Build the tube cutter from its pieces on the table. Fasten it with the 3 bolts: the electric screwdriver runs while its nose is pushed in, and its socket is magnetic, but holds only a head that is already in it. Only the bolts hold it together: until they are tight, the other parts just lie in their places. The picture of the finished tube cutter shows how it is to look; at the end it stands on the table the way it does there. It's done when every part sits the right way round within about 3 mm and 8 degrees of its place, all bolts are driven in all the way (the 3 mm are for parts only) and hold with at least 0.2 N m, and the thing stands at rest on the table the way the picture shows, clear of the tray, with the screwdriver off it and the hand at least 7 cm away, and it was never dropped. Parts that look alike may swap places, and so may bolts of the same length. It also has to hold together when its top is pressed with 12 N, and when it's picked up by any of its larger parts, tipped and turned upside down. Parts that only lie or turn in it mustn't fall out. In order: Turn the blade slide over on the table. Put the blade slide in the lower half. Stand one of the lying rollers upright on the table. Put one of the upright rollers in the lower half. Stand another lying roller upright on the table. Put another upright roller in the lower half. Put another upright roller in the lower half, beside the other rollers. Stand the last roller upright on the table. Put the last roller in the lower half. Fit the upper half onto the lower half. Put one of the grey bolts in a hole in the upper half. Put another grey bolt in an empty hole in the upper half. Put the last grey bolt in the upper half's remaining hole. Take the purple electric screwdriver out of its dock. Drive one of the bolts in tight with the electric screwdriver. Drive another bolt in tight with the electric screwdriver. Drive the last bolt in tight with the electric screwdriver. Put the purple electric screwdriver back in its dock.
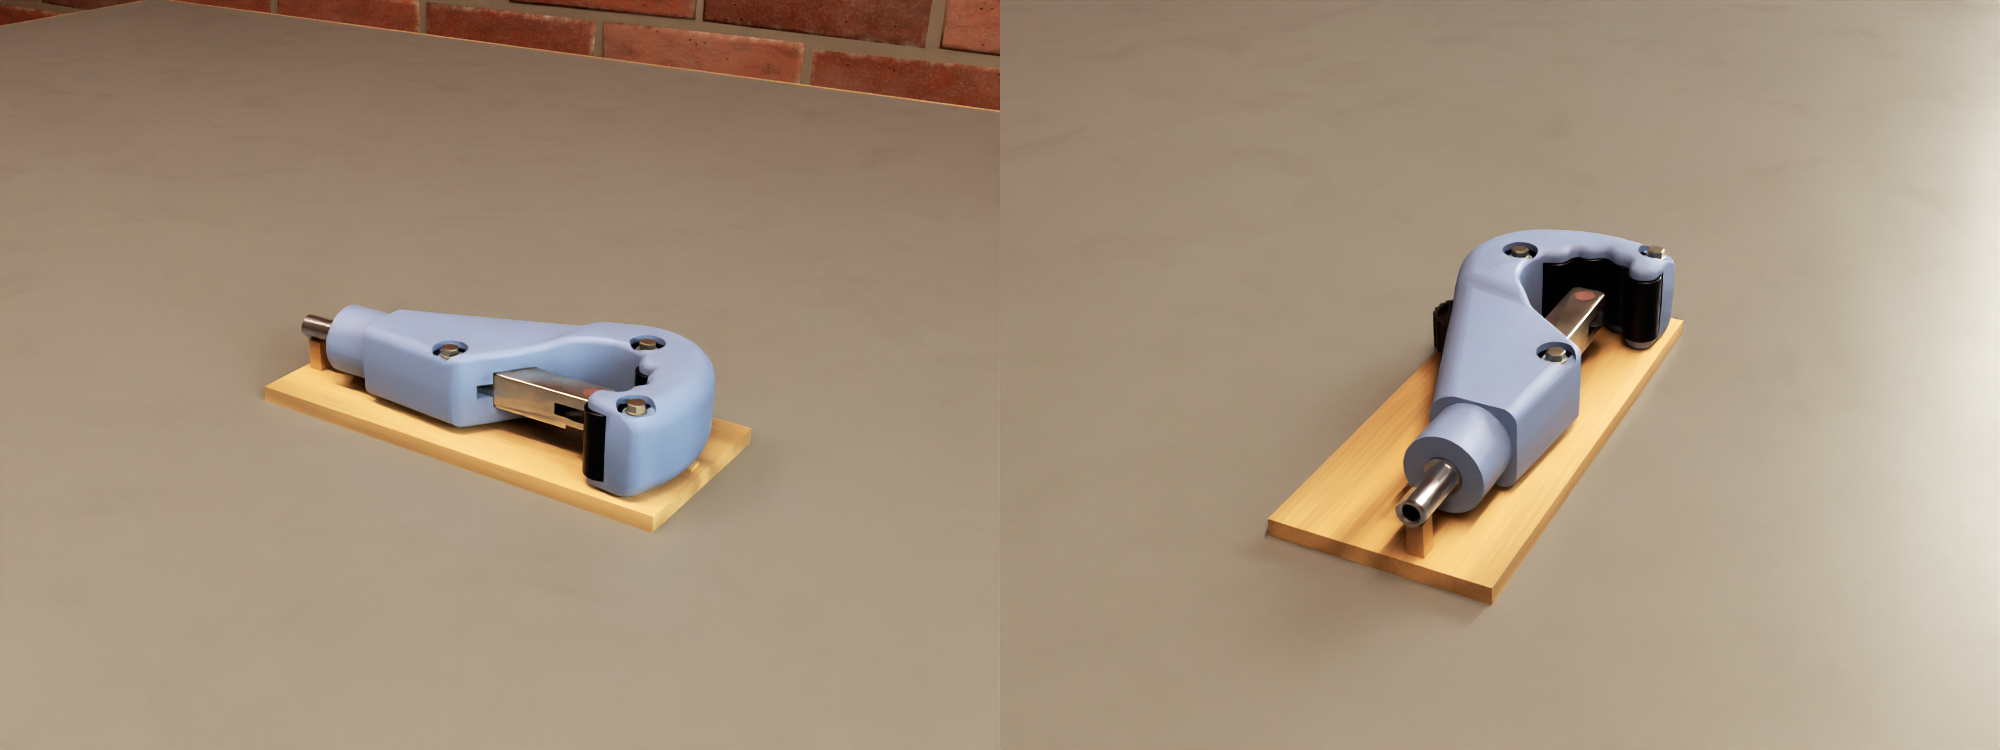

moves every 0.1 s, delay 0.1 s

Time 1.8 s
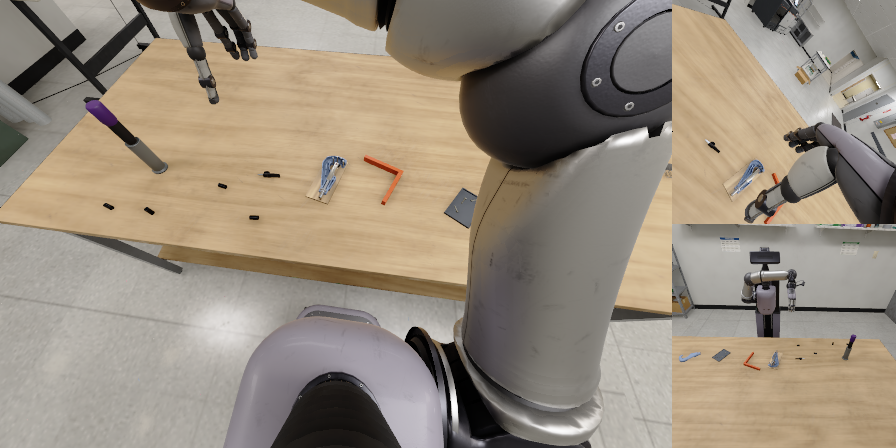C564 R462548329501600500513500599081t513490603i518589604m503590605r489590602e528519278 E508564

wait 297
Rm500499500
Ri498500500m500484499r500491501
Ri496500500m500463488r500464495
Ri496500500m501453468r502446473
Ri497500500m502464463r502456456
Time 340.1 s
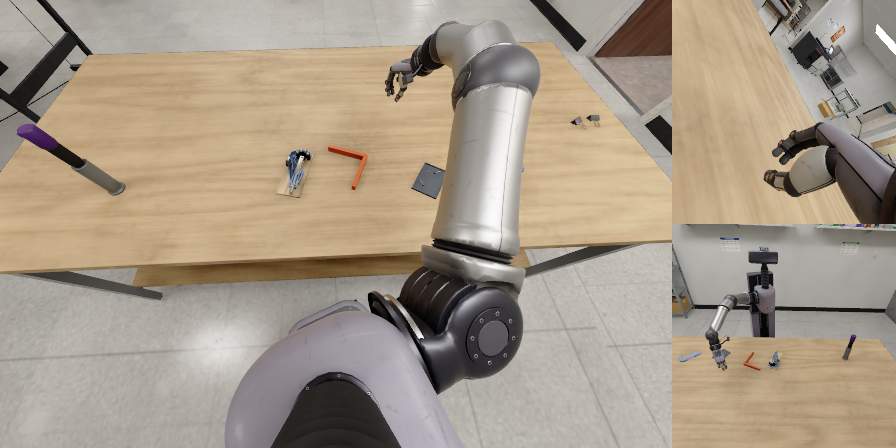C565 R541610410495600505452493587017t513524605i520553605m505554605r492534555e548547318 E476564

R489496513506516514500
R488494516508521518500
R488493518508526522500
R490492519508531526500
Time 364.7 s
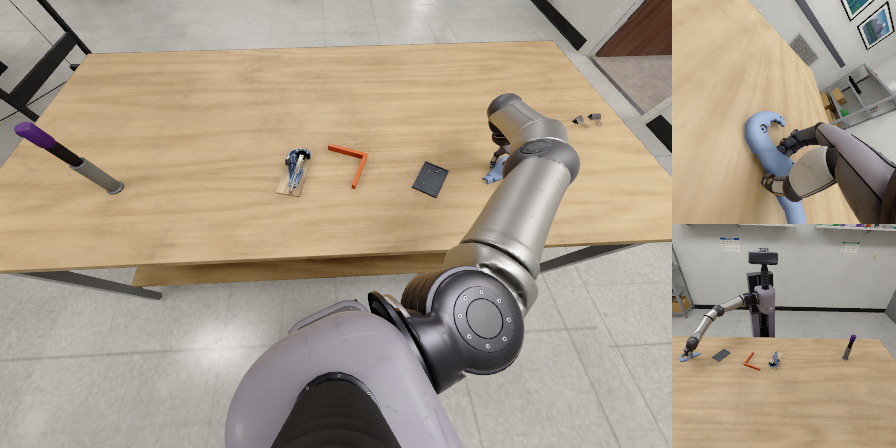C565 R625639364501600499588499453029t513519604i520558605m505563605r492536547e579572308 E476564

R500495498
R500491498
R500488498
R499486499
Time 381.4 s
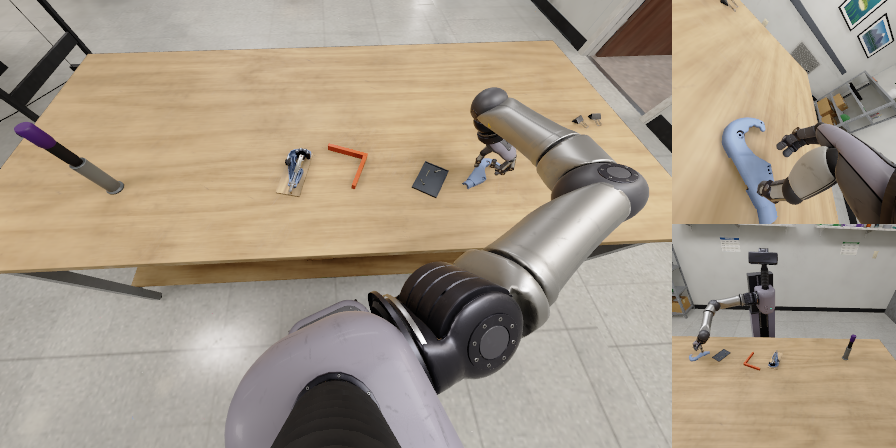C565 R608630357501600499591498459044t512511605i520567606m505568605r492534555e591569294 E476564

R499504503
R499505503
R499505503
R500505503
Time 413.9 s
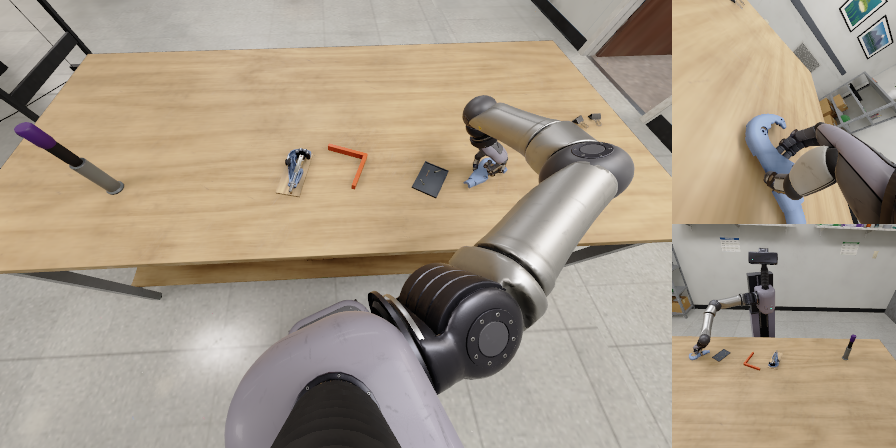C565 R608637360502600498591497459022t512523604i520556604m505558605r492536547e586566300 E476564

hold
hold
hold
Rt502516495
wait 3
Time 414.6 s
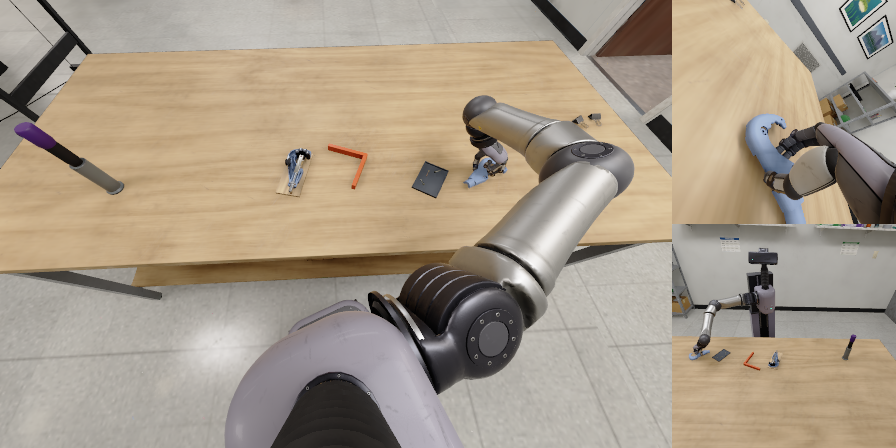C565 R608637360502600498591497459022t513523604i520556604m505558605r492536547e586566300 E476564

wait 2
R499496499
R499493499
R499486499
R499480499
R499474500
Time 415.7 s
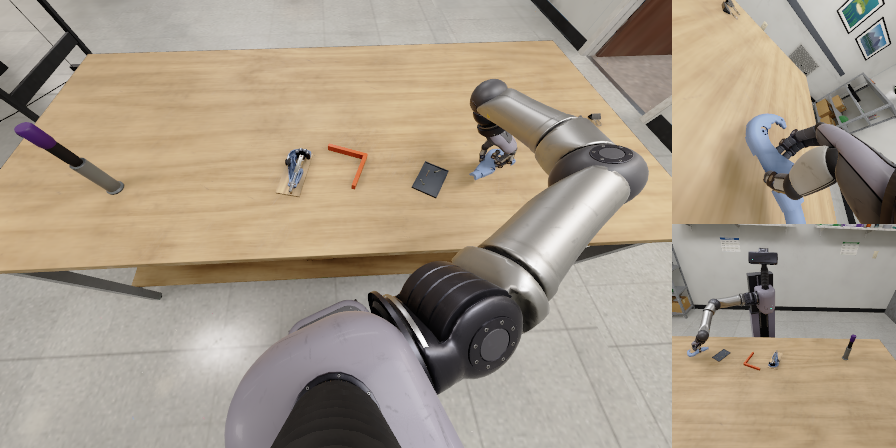C565 R608626361502600498591497459022t513523604i520556604m505558605r492536547e588564297 E476564

hold
hold
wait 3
B501501502
B504507511
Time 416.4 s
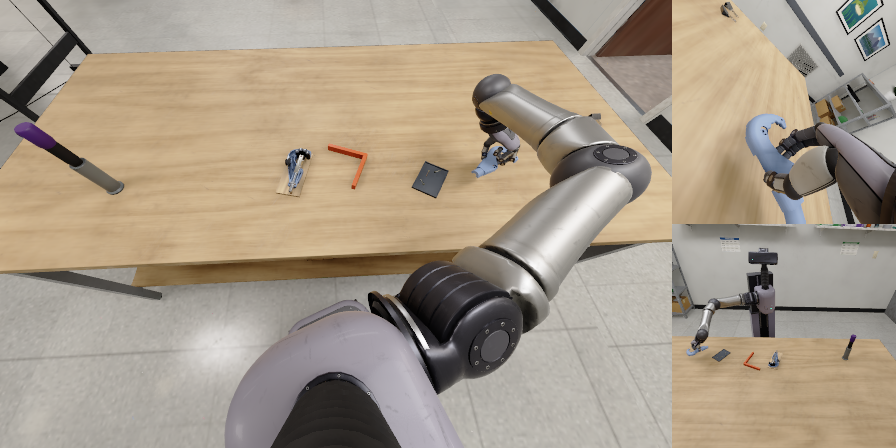C564 R608625361502600498591497459022t513523604i520556604m505558605r492536547e588564297 E476564

B509517527
B514528544
R495496500 B518537557
B520544566
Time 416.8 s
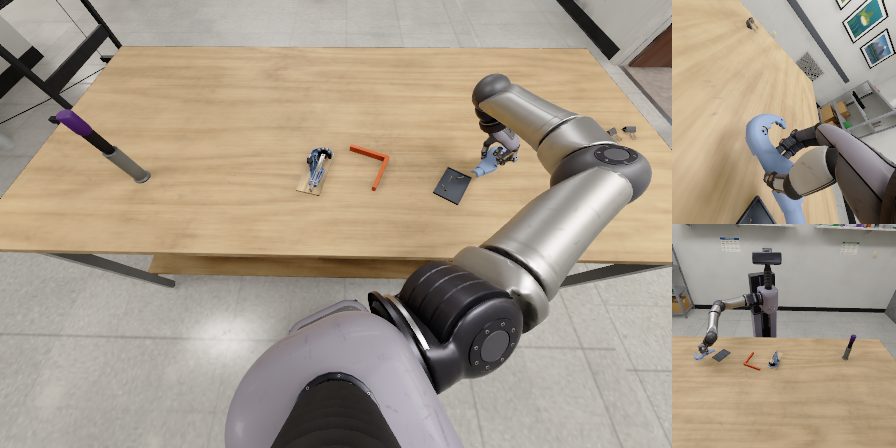C565 R607625361502600498591497459022t513523604i520556604m505558605r492536547e587564297 E476564

B521547571
B521546570
B520542565
B517535555
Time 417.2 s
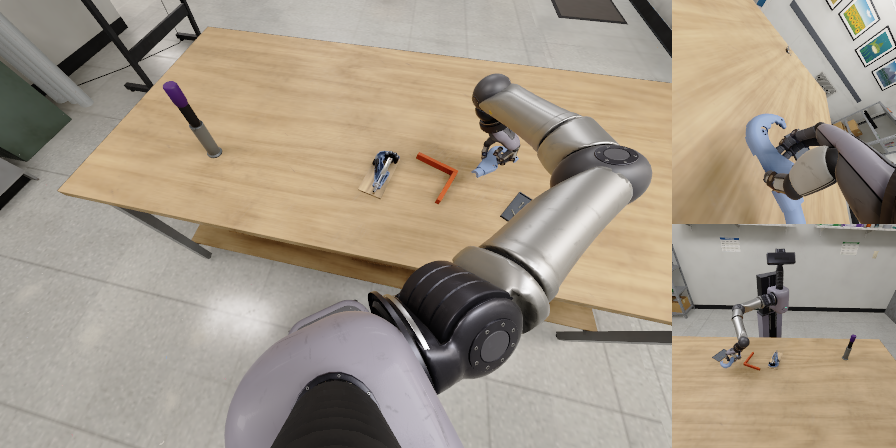C565 R608625361503600498591497459022t513523604i520556604m505558605r492536547e593564295 E476564

B513526542
B507516525
hold
hold
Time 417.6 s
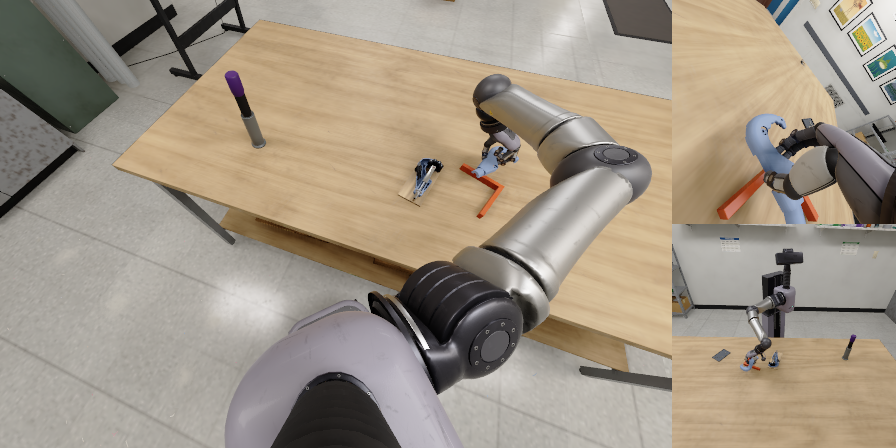C565 R609625361503600498591497459022t513523604i520556604m505558605r492536547e589564297 E476564

hold
hold
hold
hold
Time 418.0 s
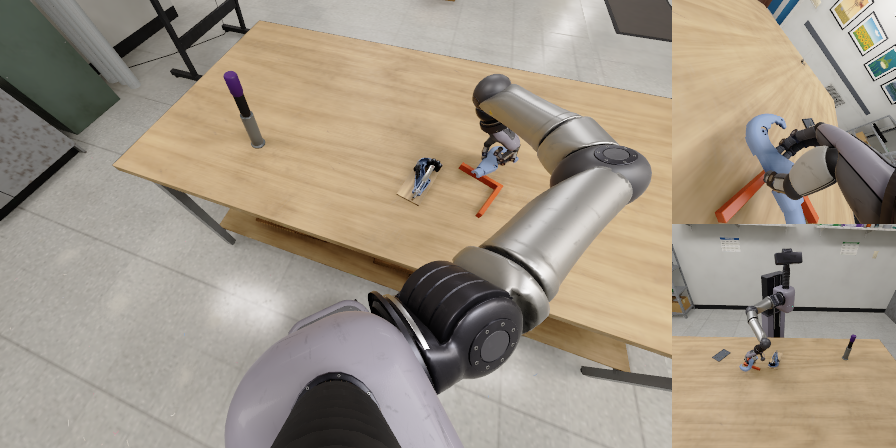C565 R608625361503600498591497459022t513523604i520556604m505558605r492536547e588564297 E476564

hold
hold
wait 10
R497498499
R494498498500499500500
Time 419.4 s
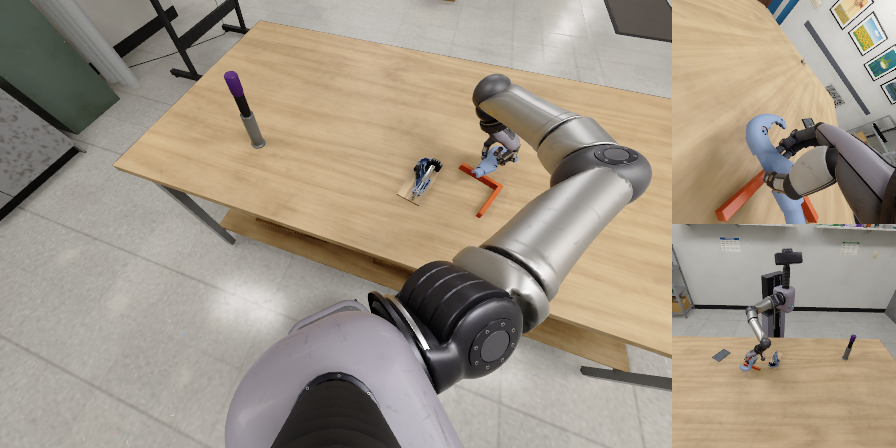C565 R608625361502600498591497459022t513523604i520556604m505558605r492536547e588564297 E476564

R489498498501497500500
R483498497501495499500
R478498496501494499500
R475498496501493499500
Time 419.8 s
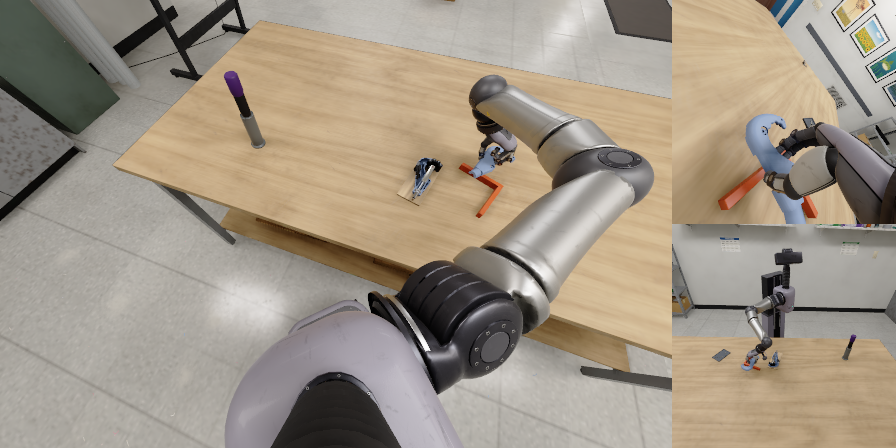C565 R603625360503600499593497464022t513523604i520556604m505558605r492536547e589565295 E476564

R474498497501493500500
R474497497501493500500
R474498497501493500500
R474497496501492500500
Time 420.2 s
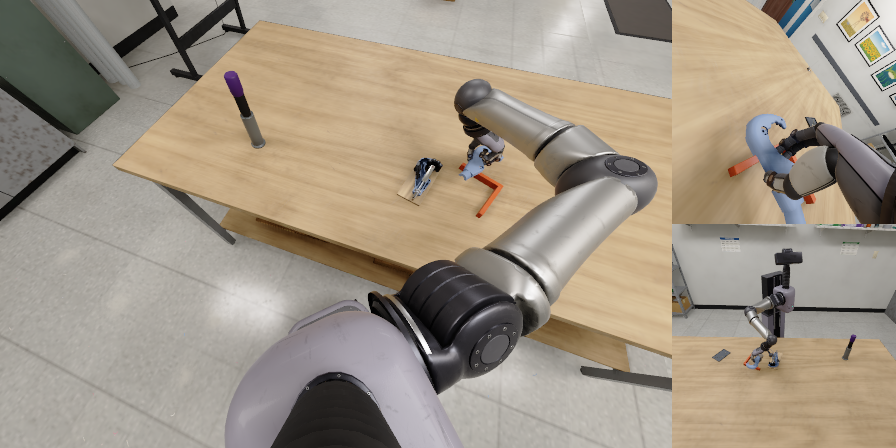C565 R594625359503600501596497472022t513523604i520556604m505558605r492536547e591566294 E476564

R474497496501492500500
R473497495501492500500
R473498496501493500500
R473498497501493500500
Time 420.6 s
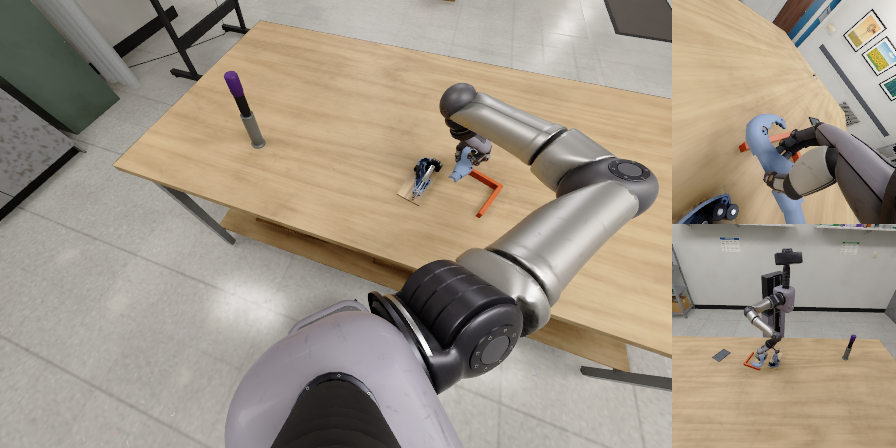C565 R585624358503600503598497481022t513523604i520556604m505558605r492536547e591566293 E476564

R473498498501493499500
R472498497501492500500
R473498496501492500500
R474498496501493500500
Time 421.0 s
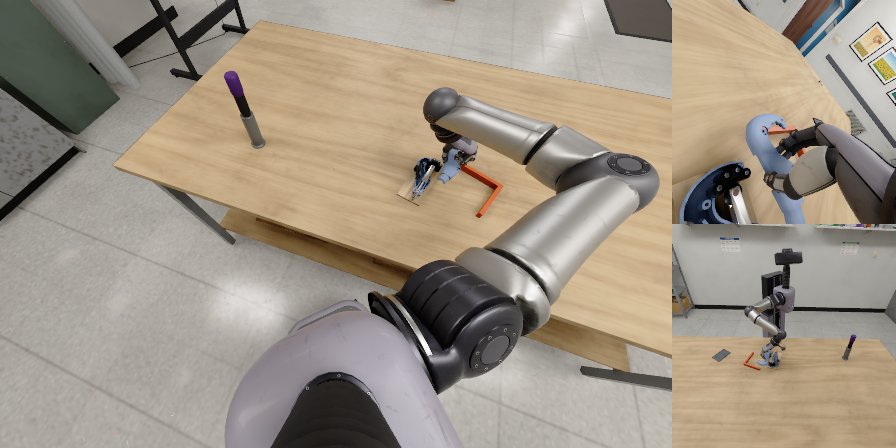C565 R577624357504600504599497489022t513523604i520556604m505558605r492536547e590565295 E476564

R475499497501493500500
R475499497501493500500
R476500497501493500500
R479500497501494500500
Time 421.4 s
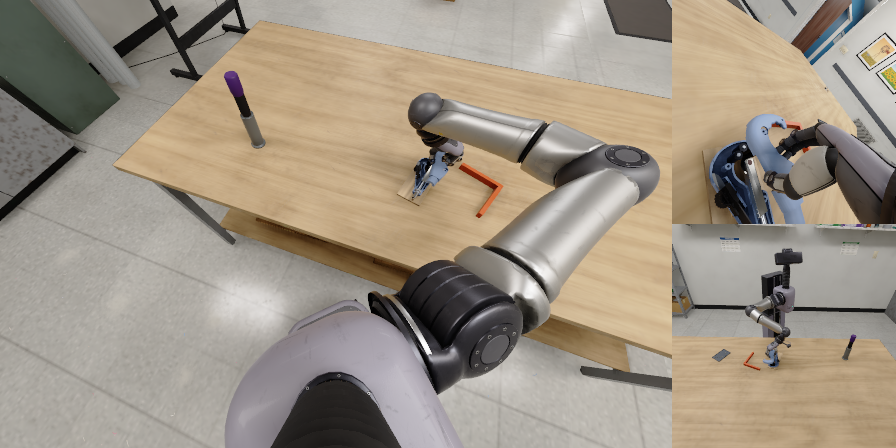C565 R567624356503600506600497499021t513523604i520556604m505558605r492536547e588562297 E476564

R485502498501495500500
R490503498
R495503499
R497501499
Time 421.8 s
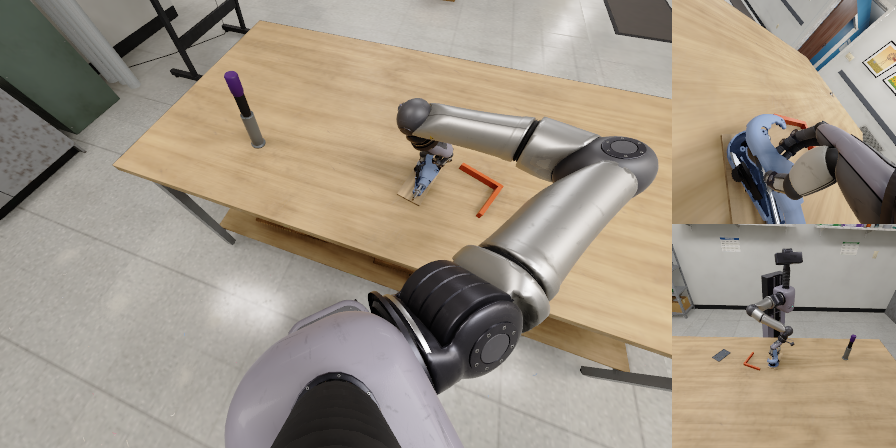C565 R563625356503600507600497503021t513523604i520556604m505558605r492536547e587561298 E476564

hold
hold
hold
hold
hold
hold
hold
hold
hold
hold
hold
hold
hold
hold
hold
Ri499493498
hold
hold
hold
hold
hold
hold
hold
hold
hold
hold
hold
hold
hold
hold
hold
hold
hold
hold
hold
hold
hold
hold
hold
hold
Rt501516495
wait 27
R499499499
R499501499
R499502499500499500500
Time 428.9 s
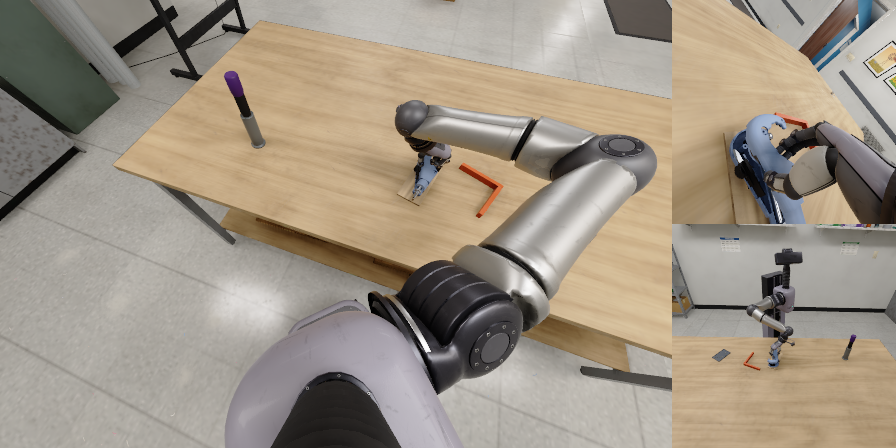C565 R563626356503600507600497503021t513523604i520556604m505558605r492536547e587561298 E476564

R498503499
R498503499500499499500
R498504499499499499500
R498504500
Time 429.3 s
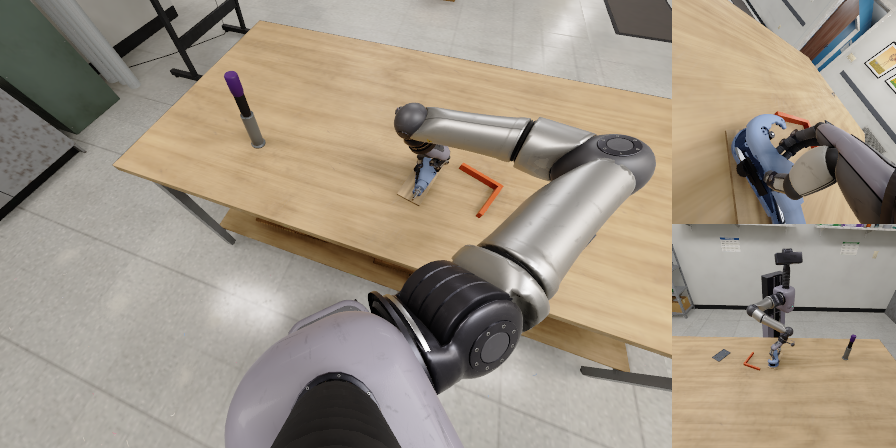C565 R563628356503600507600496504021t513523604i520556604m505558605r492536547e586561299 E476564

R498504500
R498503499500499500500
R499502499
R499501499
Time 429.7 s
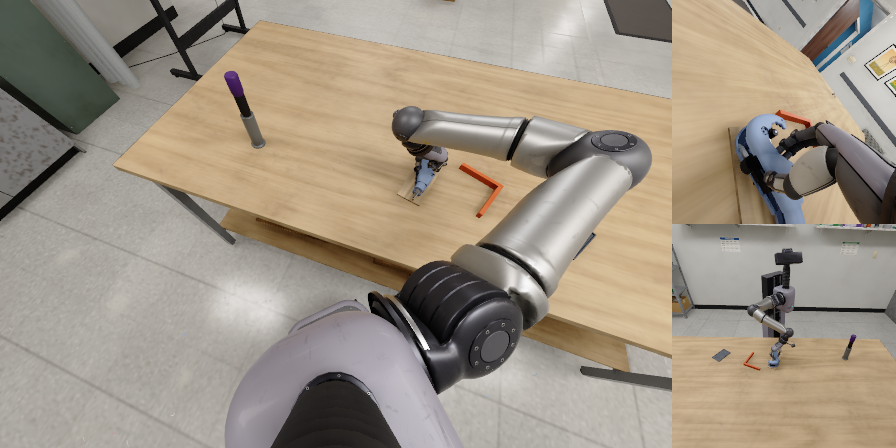C565 R562629356504600506600496505021t513523604i520556604m505558605r492536547e586561300 E476564

R499501500
R499501500
R499500499
R499500498
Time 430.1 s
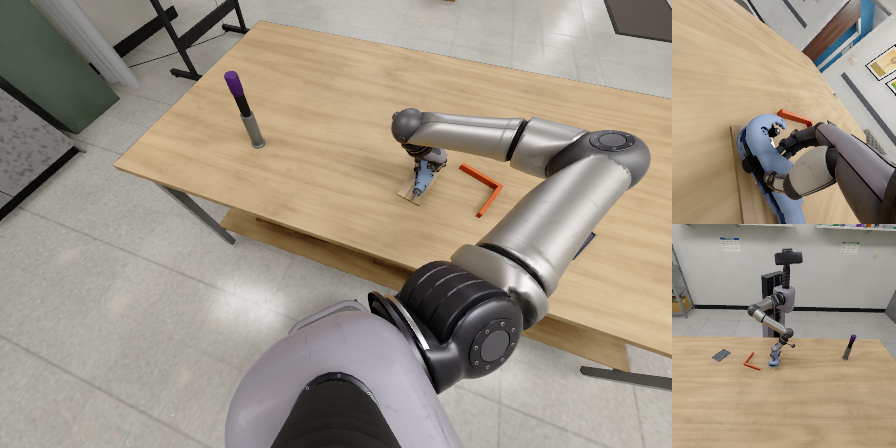C565 R562630356503600506600496506021t513523604i520556604m505558605r492536547e585561300 E476564

hold
R498499498
hold
R499499498
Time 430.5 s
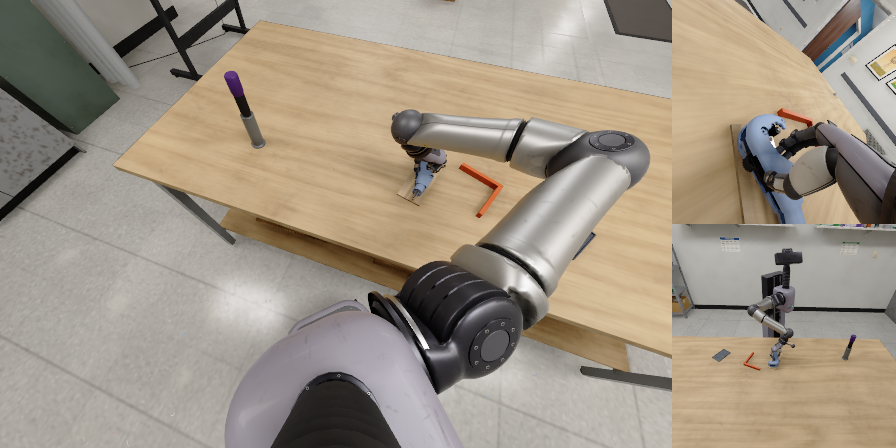C565 R562631355503600506600496506021t513523604i520556604m505558605r492536547e585561300 E476564

Rm500491496
R500499499
hold
R500499500t500516495
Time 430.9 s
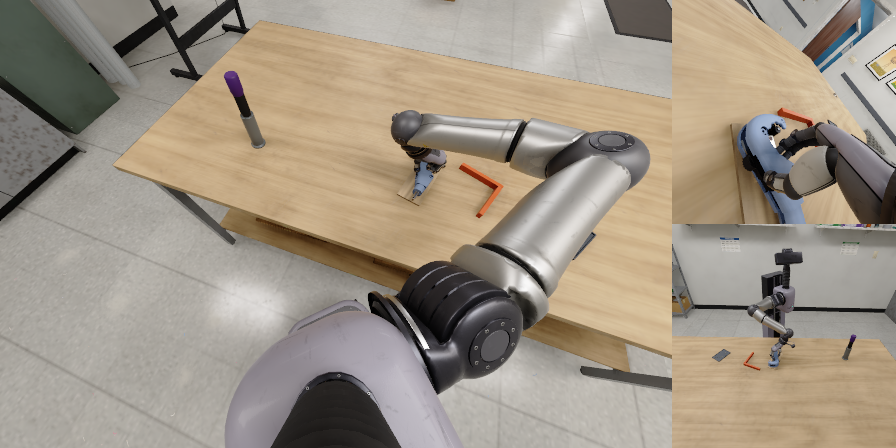C565 R562631355503600506600496506021t513523604i520556604m506558605r492536547e585561300 E476564

hold
hold
Rt501516495
hold
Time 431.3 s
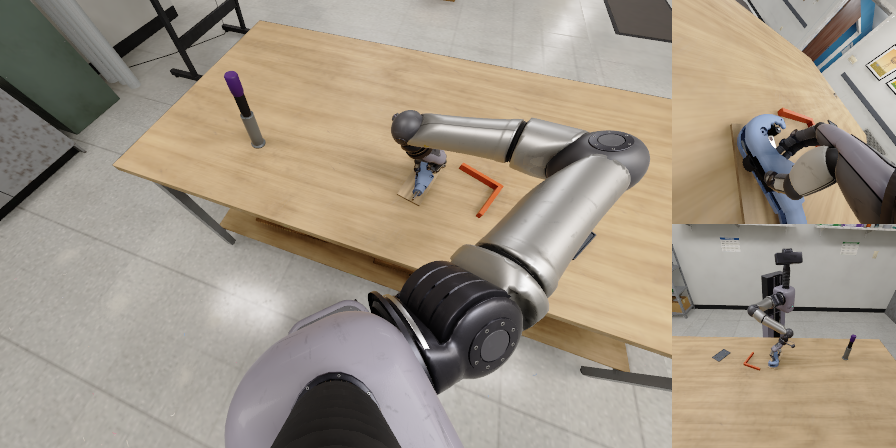C565 R562631355503600506600496506021t512523604i520556604m506558605r492536547e585561300 E476564

hold
hold
hold
Rt502516495
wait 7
Rm499492497
hold
hold
hold
hold
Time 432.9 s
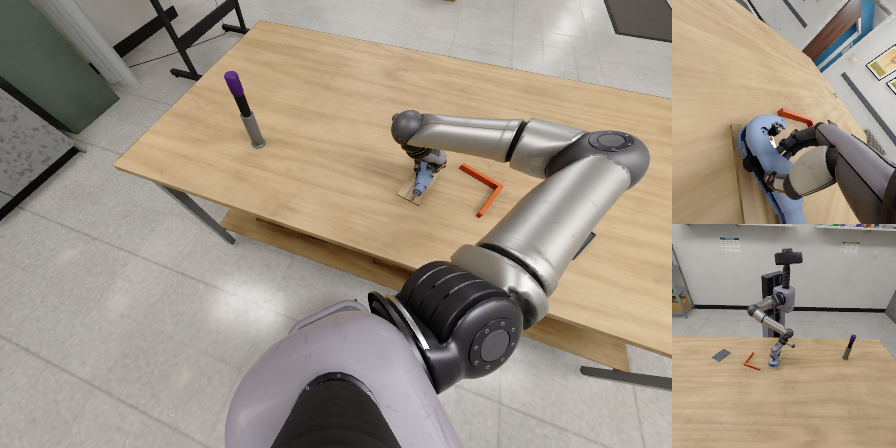C565 R562631355503600506600496506021t513523604i520556604m505558605r492536547e585561300 E476564

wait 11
Ri499492498
Rm500492497
hold
hold
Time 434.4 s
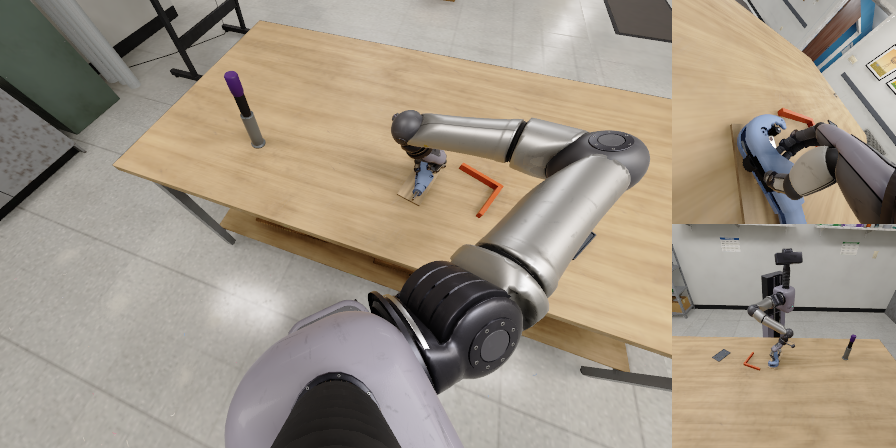C565 R562631355503600506600496506021t513523604i520556604m505558605r492536547e585561300 E476564

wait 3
R499498499501501500500
hold
R499499499501502500500
R499499499501501500500
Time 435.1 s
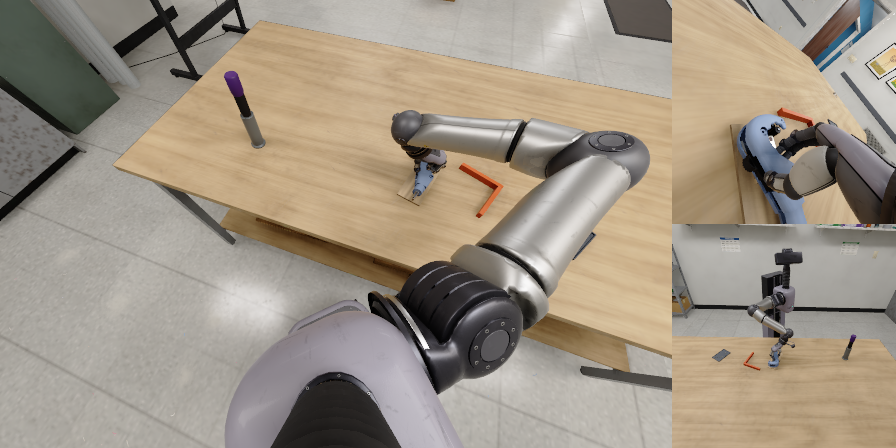C565 R562631355503600507600496504021t513523604i520556605m505558605r492536547e585561300 E476564

R500500499
R499500499
hold
R498499500
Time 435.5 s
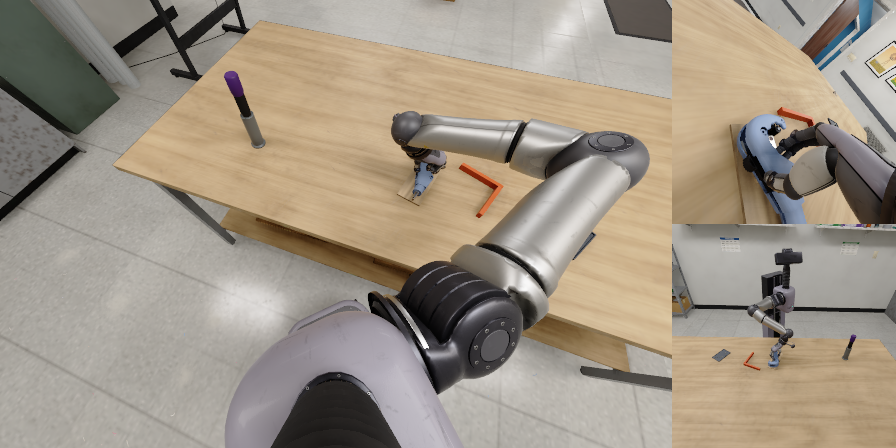C565 R562631355503600507600496504021t513523604i520556605m505558605r492536547e585561300 E476564

R498499500
hold
hold
R500499499
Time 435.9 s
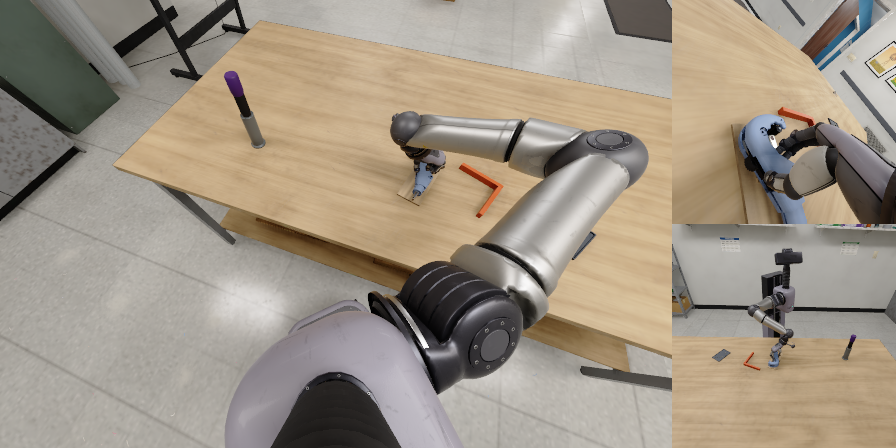C565 R562632356503600507600496504021t513523604i520556605m505558605r492536547e585561300 E476564

hold
Rt501517495i499491498m500490498
R499499499
hold
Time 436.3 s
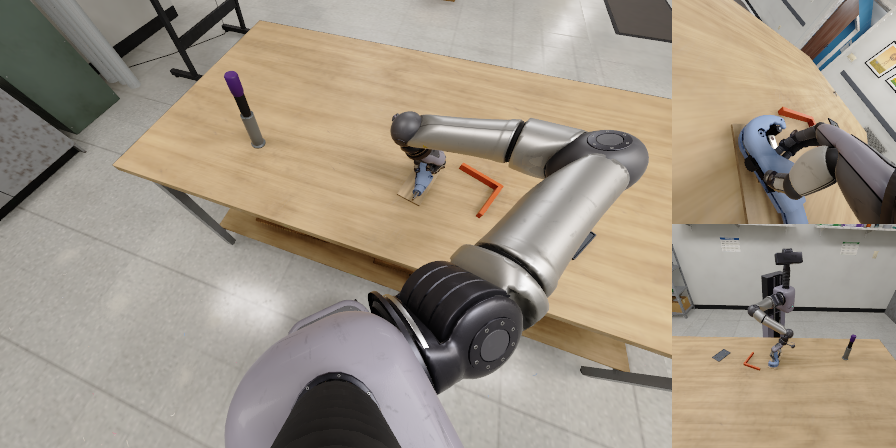C565 R562632356503600507600496504020t513524604i520555605m506557605r492536547e585561300 E476564

Rt501518494
Rm499491496
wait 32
Rm500491497
R499500499t501515496i499492498m500492498
Rt500506498i499497499m500497499
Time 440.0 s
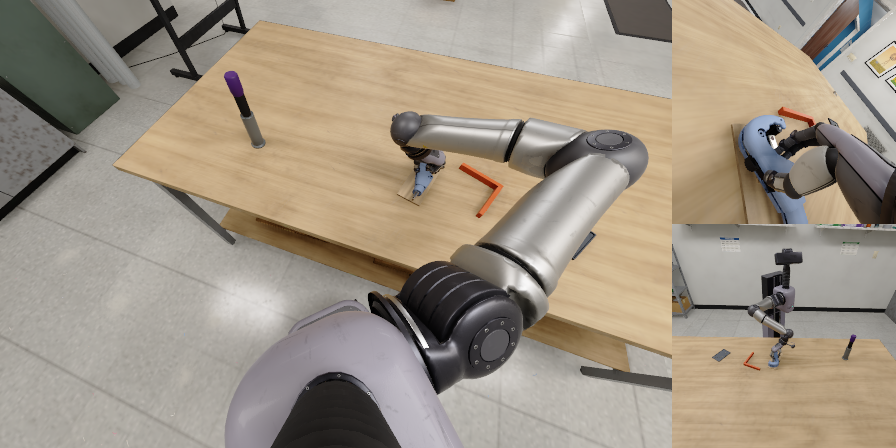C565 R562632356503600507600496504020t513524604i520555605m506558605r492536547e585561300 E476564

Rt500499500i500501500m499500500
Rt500498500i500502500m499502500
Rt500497500i500503500m500503500
Rt500496500i500503500m500504500
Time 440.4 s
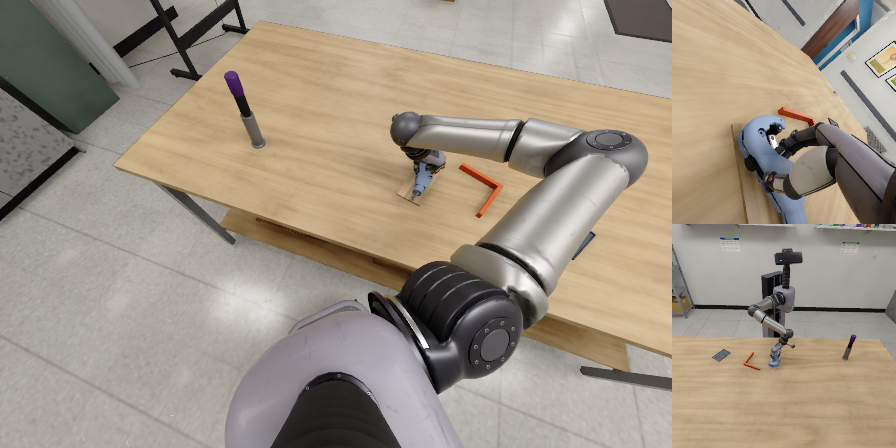C565 R562632356503600507600496504024t513522604i520558605m505560606r492536547e585561300 E476564

Rt500488500i500510500m500510499r500499503
Rt500485500i500514500m500513499r500499504
Ri500511500m500509500r500499504
Rr500499504
